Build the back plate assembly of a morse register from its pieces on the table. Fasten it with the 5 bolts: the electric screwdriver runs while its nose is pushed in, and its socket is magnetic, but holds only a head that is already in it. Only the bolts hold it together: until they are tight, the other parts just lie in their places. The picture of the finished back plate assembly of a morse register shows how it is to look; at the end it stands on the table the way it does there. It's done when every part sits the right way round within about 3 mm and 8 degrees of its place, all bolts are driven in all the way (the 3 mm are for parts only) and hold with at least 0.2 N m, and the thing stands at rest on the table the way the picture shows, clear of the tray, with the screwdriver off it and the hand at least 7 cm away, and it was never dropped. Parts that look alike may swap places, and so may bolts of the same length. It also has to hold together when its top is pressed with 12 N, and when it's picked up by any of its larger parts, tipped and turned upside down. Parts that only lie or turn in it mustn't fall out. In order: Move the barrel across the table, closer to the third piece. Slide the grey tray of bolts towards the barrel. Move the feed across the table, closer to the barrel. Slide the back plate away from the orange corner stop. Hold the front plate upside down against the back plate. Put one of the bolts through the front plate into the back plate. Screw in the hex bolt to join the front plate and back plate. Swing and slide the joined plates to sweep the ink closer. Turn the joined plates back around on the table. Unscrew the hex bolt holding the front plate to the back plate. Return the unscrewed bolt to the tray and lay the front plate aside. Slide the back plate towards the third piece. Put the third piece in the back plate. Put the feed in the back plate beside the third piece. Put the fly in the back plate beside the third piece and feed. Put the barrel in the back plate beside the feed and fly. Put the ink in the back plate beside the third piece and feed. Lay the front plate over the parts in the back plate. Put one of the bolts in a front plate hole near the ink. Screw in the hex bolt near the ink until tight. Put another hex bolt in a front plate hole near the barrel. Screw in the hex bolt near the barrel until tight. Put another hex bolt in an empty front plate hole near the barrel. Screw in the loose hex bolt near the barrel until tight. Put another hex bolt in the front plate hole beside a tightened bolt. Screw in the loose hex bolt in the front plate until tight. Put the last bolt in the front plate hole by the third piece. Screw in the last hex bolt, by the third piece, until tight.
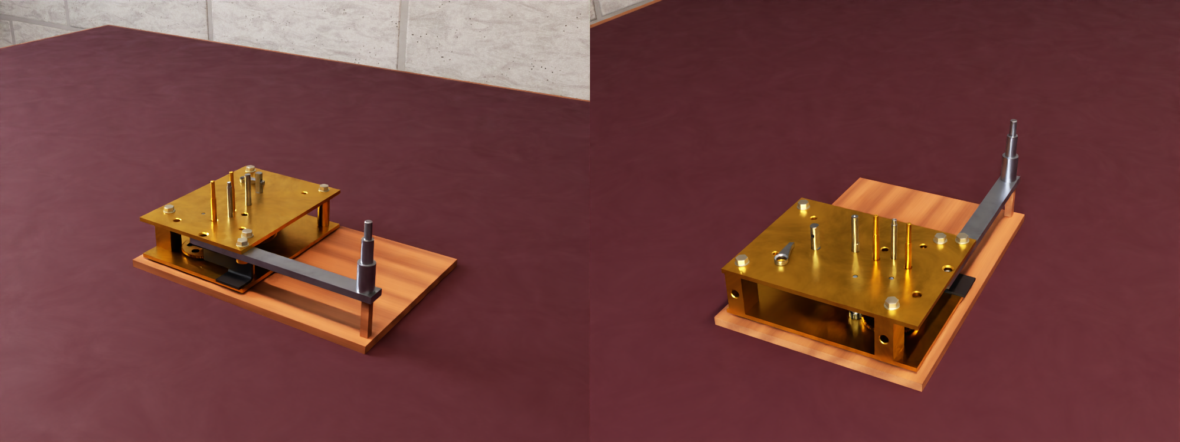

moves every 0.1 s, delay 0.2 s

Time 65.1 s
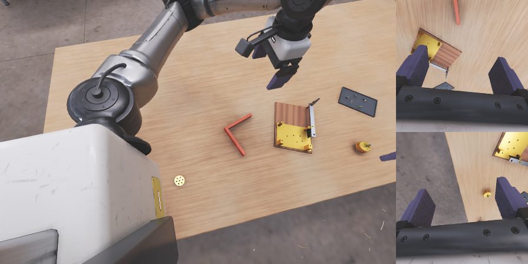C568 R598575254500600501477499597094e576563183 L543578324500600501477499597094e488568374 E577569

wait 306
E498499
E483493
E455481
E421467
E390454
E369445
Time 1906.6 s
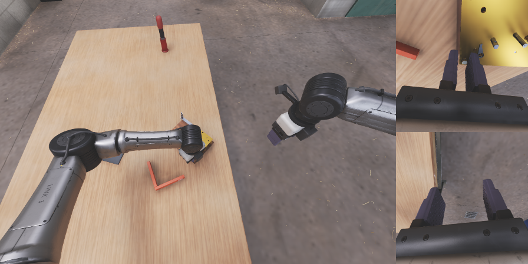C562 R563606304500600500590500543060e630553258 L492661305500600500567500574015e413600289 E502562

L500501500500442500500e500514492
L500500500500442500500
L500500500500442500500
L500501500500441500500
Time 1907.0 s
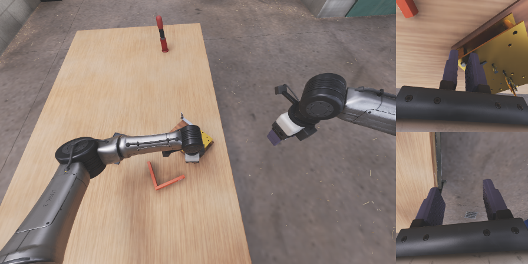C562 R563607304500600500590500543060e630554258 L492661305499600500487500599015e413607285 E502562

L500500499500441500500
L501500500500442500500e503515491
L500500500500442500500
L500500500500442500500
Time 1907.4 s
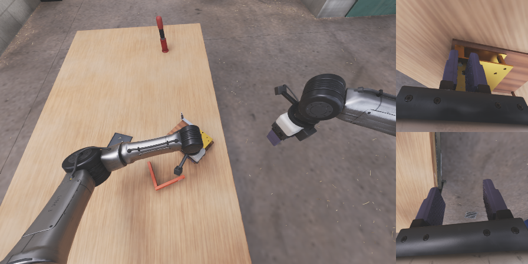C562 R563607304500600500590500543060e630554258 L492662305500600500416500554015e414615281 E502562

L500500500500442500500
L500500500500443501496
L499500500500461501500
L499500500500484500500
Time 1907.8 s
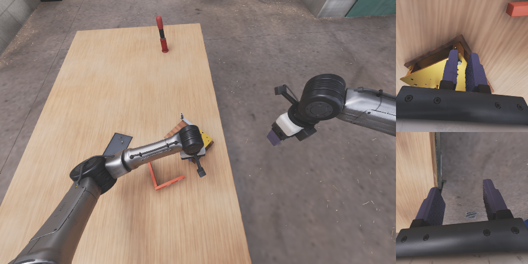C562 R563607304500600500590500543060e630554258 L493661305500600499404500472015e416622276 E502562

hold
hold
L498501499500500501497
hold
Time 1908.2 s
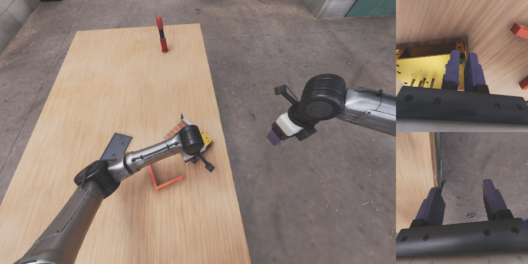C562 R563607304500600500590500543060e630554258 L493661305500600499414500449012e418626273 E502562

L498500499500501500497
L498500499500501500500
hold
L498500499500502501500
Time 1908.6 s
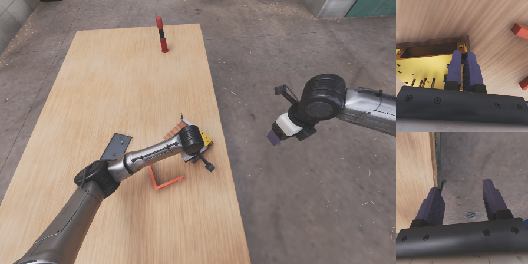C562 R563607304500600500590500543060e630554258 L493661305500600500414500449007e417626273 E502562

L498501499500520501500e496490508
L498501499500543501500
L497501500499556501500
L498501500499559501500
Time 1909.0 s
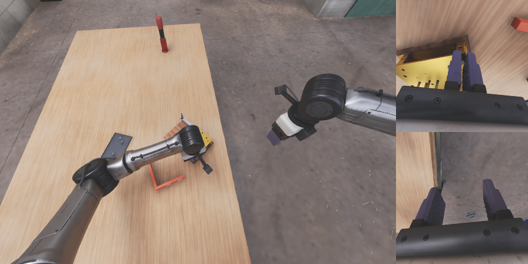C562 R563607304500600500590500543060e630553258 L493661305500600500406500466006e417624275 E502562

L498501499500560500500
L498501499500560500500
L498501499500559501500e496480512
L499501499500559501500
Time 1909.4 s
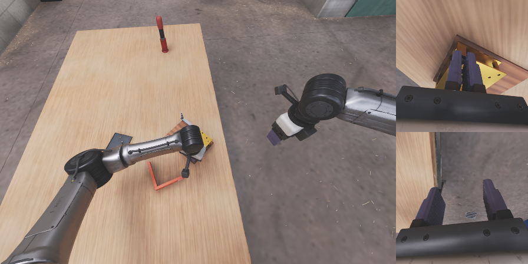C562 R563607304500600500590500543060e630553258 L493661305500600500413500550006e415617280 E502562

L499501500499559500500
L499501500499559500500
L499500499500559500500
L499500499500559500500
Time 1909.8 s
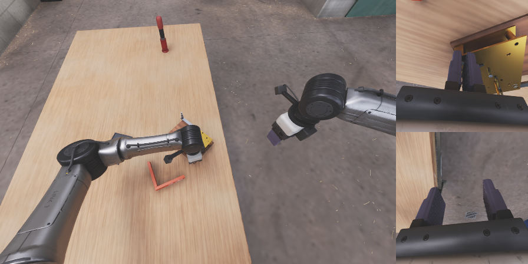C562 R563607304500600500590500543060e630553258 L492661305500600500482500598006e413609284 E502562

L499500498500558500500e501482509
L499500498500558501500
L499500498500559501500
L499500498500559500500
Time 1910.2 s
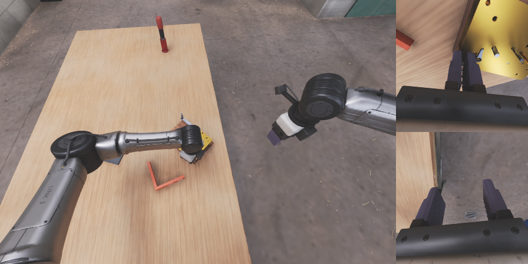C562 R563606304500600500590500543060e630553258 L492661305500600501563499578006e413602287 E502562

L499500497500558500500
L498500497499559501500
L498500497499559501500
L499500498500558500500e503484506
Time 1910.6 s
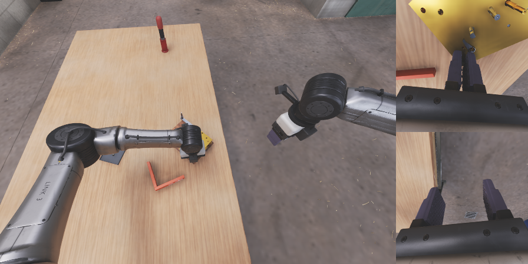C562 R563606304500600500590500543060e630553258 L492661306501600501600499502006e414596290 E502562

L499500498500558500500
L498500498499557501506
L498500498499540501500
L498499498
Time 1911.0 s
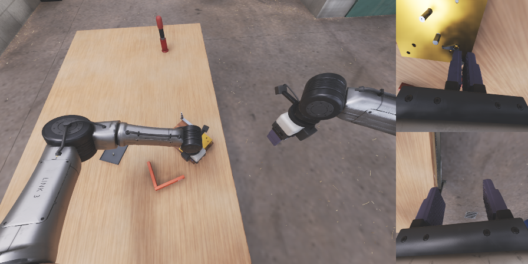C562 R563606304500600500590500543060e630553258 L492661306501600501567500425006e415590293 E502562

L498499499500503500500
hold
hold
hold
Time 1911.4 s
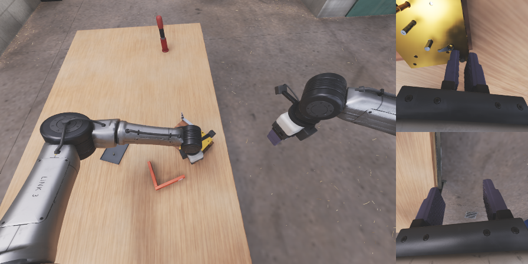C562 R563606304500600500590500543060e630553258 L492661306500600500546500411012e416588293 E502562

hold
hold
hold
hold
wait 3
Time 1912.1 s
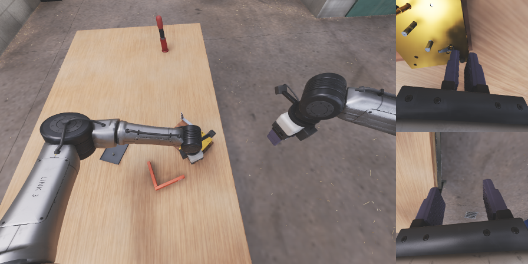C562 R563606304500600500590500543060e630553258 L492661306500600500546500411012e416588293 E502562

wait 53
L500500500500499500503
L500500499500483500500
L499500499500460500500
L498500499500445500500
L499500499500441500500
L500500500500441500500e498510496
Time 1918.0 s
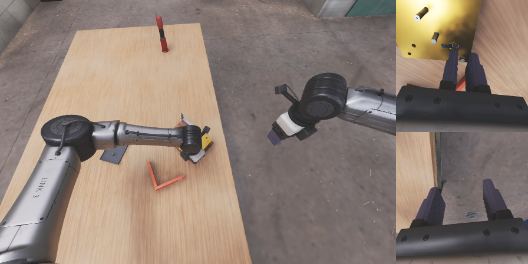C562 R563606304500600500590500543060e630553258 L491661305500600500576500435015e415590293 E502562

L500500500500441500500
L500500500500441500500
L500500500500442500500
L500500499500442500500
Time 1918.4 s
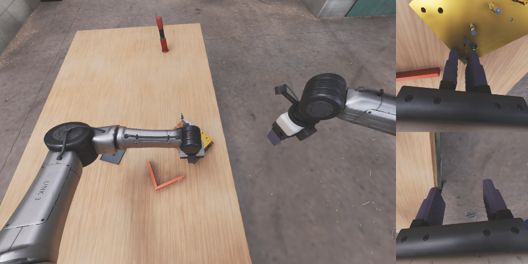C562 R563607304500600500590500543060e630553258 L491661305500600501599500517015e413595291 E502562

L500500500500441500500
L500500500500441500500
L500500500500441500500e500513494
L500500500500441500500
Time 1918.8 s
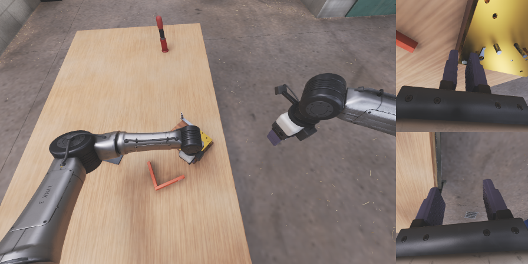C562 R563607304500600500590500543060e630553258 L491661304500600501551499586015e413602288 E502562

L500500500500441500500
L500501500500441500500
L500501500500441500500
L500500500500441500500
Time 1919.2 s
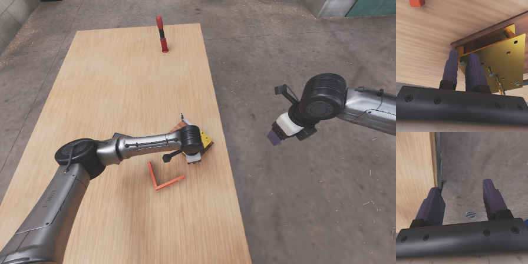C562 R563607304500600500590500543060e630553258 L492661304500600500467499594015e413608284 E502562

L500500500500441500500e503515491
L500500500500441500500
L500500500500442500500
L500501499500442500500
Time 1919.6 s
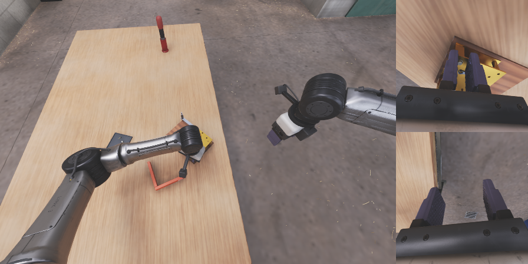C562 R563607304500600500590500543060e630553258 L492661305499600500406499535015e414616280 E502562

L500501499500442500496
L500501500500458500500
L500500500500481500500
L498500500500496501497
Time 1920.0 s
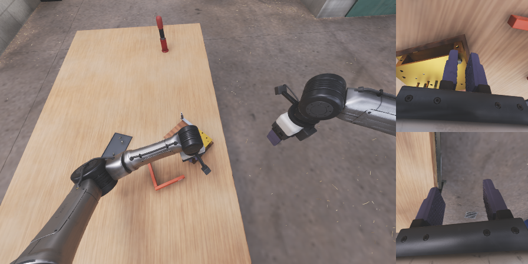C562 R563607304500600500590500543060e630553258 L492661305500600499411500454015e416624275 E502562

hold
L498501499500501500497
hold
hold
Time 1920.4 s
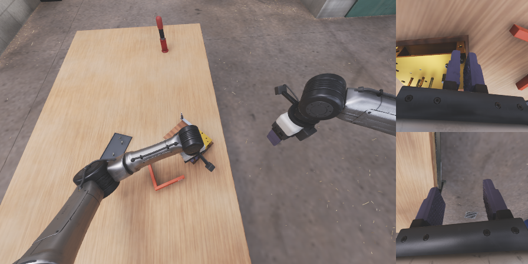C562 R563607304500600500590500543060e630553258 L493661305500600500416500446007e417626274 E502562

L497501499500501501500
L497501499500518501497e496491507
L497501499500541501505
L498501499499555501500
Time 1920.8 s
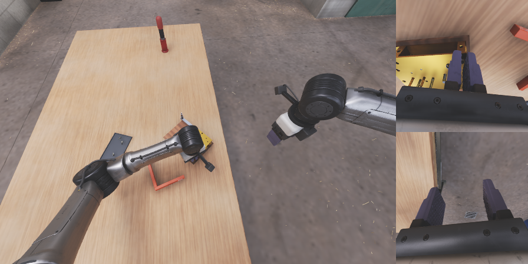C562 R563607304500600500590500543060e630553258 L493661305500600500414500449007e417626273 E502562

L498501499499560501500
L498501498500561500500
L498501498500560500500e495479512
L498501499500560501500
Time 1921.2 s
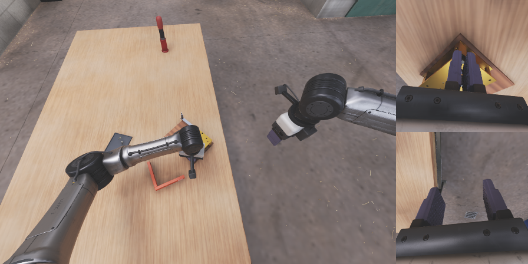C562 R563607304500600500590500543060e630553258 L493661305500600500403500525006e415619278 E502562

L499500500500560501500
L499500500500560501500
L499500499499560500500
L499500499499559500500
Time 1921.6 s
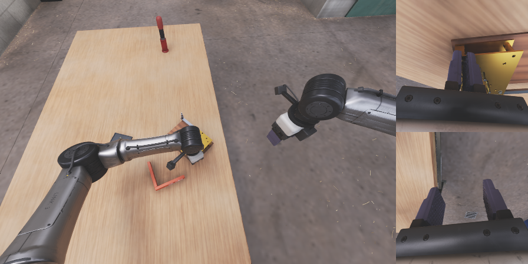C562 R563607304500600500590500543060e630553258 L492662304500600501457499590006e413611283 E502562

L499500499500559500500e500482509
L499500498500559500500
L499500498500559500500
L499500497500559501500
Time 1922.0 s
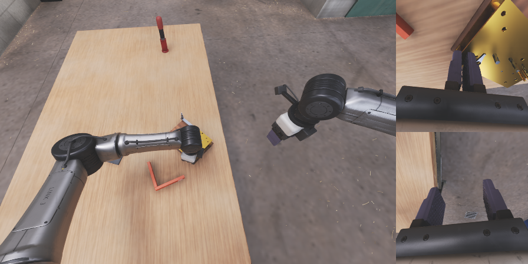C562 R563607304500600500590500543060e630553258 L491662305500600501542499591006e413604287 E502562

L499500497500559501500
L499500497499559500500
L498500497499559500500e502483507
L498500498500559501500
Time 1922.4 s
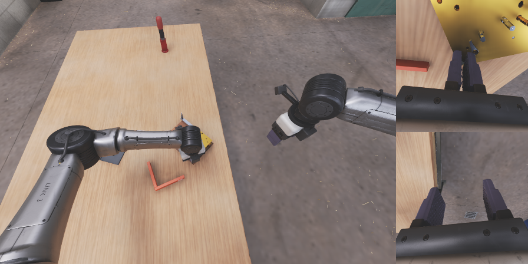C562 R563607304500600500590500543060e630553258 L491662305500600501597499526006e413598289 E502562

L498500499500559501500
L498500499500559501500
L498500499500558500515
L498500499500541500506
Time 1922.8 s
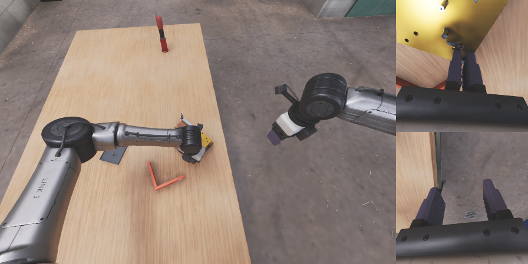C562 R563606304500600500590500543060e630553258 L492661305501600500582500443006e414591292 E502562

L498500499499518501500
hold
L501500501500500500496
L501500500500500500496
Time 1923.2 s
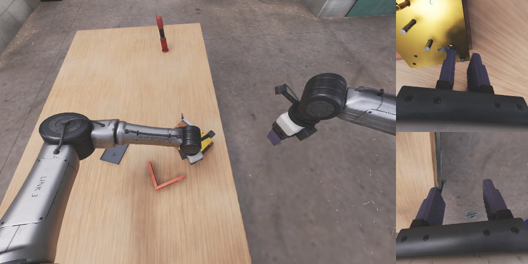C562 R563607304500600500590500543060e630553258 L491661305500600499546499411021e415588293 E502562

hold
hold
L500500500500500500495
hold
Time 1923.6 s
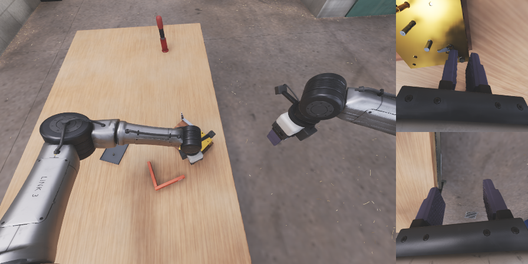C562 R563606304500600500590500543060e630553258 L491661305500600499546499411017e415588293 E502562

hold
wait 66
L500500500500496500503
L501499501501478500500
L502499501501457500500
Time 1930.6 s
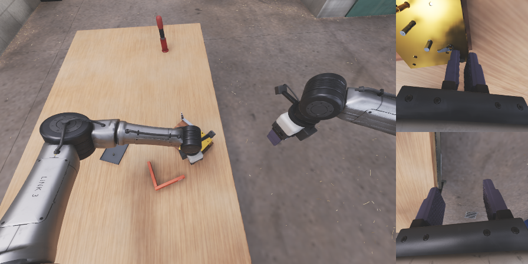C562 R563606304500600500590500543060e630553258 L491661305500600499546499411011e415588293 E502562

L501499500500447500500e498509497
L501500500500446500500
L500500501500446500500
L500501500500445500500
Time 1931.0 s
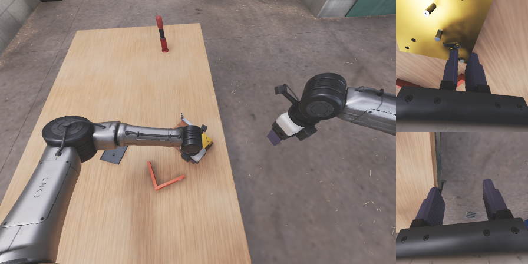C562 R563606304500600500590500543060e630553258 L492661305500600500584500446014e415591292 E502562

L500500500500445500500
L500500500500446500500
L500500500500446500500e498510495
L500500500500446500500
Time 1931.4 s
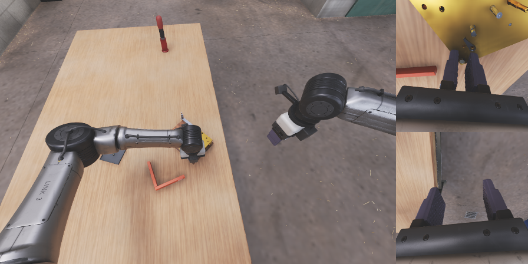C562 R563606304500600500590500543060e630553258 L492661305500600500597500523014e414596290 E502562

L500500500500445500500
L500500500500445500500
L500500500500446500500
L500500500500446500500
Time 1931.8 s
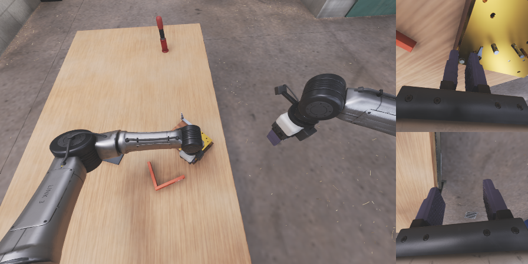C562 R563607304500600500590500543060e630553258 L492661305500600500550500587014e413602288 E502562

L500500500500446501500
L501500500500445500500e502513494
L501501500500445500500
L500501500500446500500
